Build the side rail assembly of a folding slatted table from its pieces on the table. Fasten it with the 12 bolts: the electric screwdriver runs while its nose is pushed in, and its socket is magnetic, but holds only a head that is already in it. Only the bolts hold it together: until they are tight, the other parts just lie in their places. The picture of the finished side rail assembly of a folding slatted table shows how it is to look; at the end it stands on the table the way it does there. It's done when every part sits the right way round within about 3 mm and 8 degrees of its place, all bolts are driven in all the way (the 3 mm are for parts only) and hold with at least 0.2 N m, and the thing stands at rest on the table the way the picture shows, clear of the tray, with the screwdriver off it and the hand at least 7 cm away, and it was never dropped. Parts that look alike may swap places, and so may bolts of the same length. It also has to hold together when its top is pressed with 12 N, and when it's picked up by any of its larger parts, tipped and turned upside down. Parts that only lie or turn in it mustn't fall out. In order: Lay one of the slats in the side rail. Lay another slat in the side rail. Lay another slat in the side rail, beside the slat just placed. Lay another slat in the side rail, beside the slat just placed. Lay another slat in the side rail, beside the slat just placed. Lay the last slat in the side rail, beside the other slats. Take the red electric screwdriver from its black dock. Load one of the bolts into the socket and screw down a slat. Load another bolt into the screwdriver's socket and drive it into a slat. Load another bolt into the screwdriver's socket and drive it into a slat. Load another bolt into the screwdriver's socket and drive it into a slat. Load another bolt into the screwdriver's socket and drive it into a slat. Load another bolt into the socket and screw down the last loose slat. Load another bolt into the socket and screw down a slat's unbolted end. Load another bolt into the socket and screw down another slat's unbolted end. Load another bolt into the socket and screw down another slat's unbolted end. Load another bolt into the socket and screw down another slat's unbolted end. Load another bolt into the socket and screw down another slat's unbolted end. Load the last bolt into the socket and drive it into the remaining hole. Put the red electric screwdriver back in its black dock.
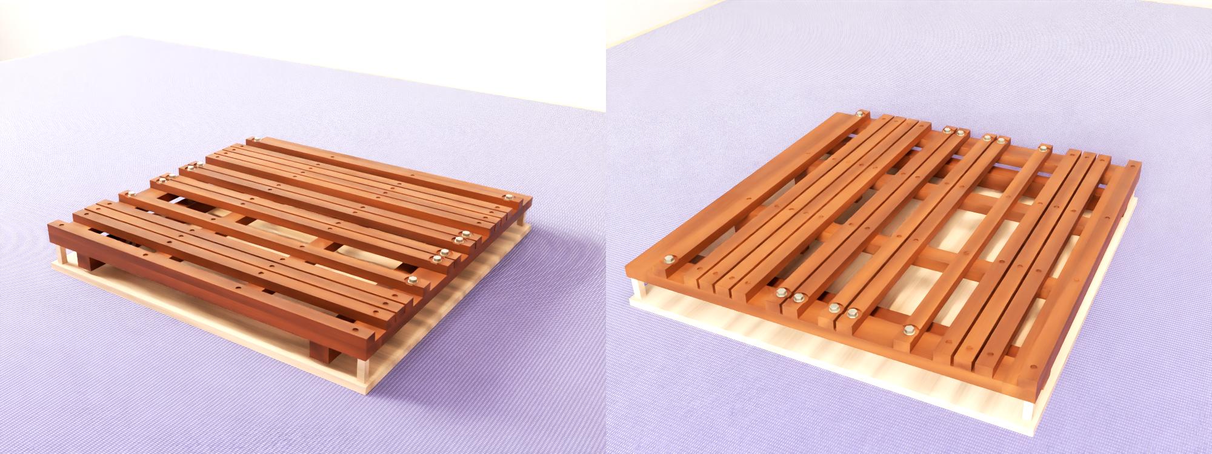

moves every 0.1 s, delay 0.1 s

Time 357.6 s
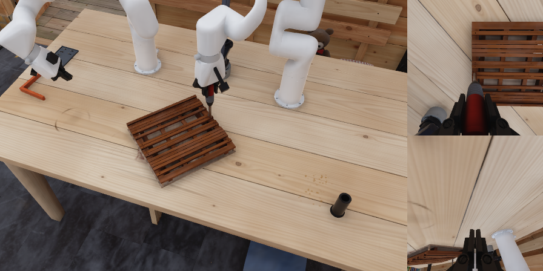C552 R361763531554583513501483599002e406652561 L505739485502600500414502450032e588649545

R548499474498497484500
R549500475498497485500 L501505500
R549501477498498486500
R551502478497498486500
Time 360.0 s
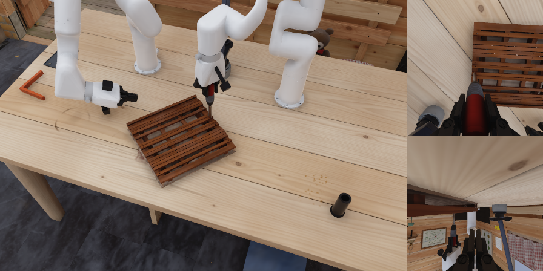C552 R430765504592536515484500599002e404657548 L506738485501600500416501446032e588649545

L500494500
L501498500
L500498500
hold
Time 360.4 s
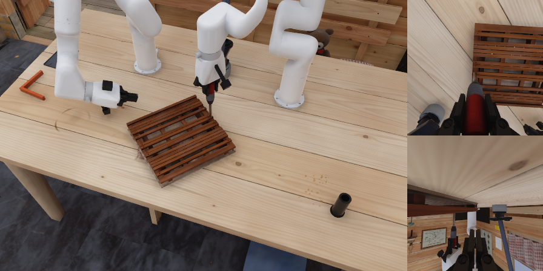C552 R430765504592536515484500599002e404657548 L506736485502600500416501445032e589649546

hold
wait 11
L499496500
L498491500
L492488502500501500500
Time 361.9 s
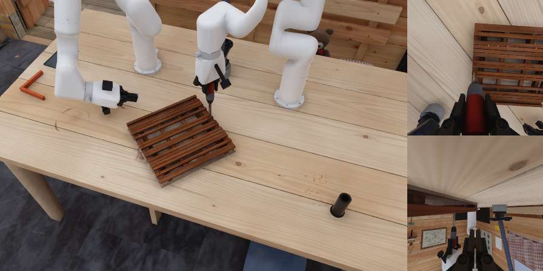C552 R430765504592536515484500599002e404657548 L505735485502600500416501445032e589649546

L483490504500503500500
L472492508500505500500
L462491510500507500500
L455489513500508500500
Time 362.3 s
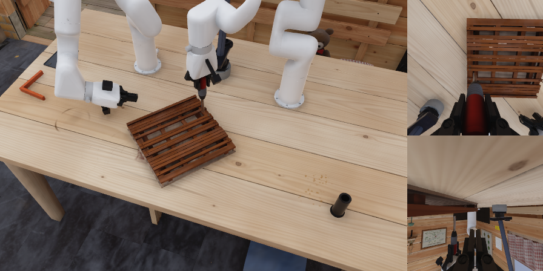C552 R430765504592536515484500599002e404657549 L496731487502600500413501450032e586648542

L452488513500508500500
L450487514500508501500
L451487515500508501500
L450487515500509502500
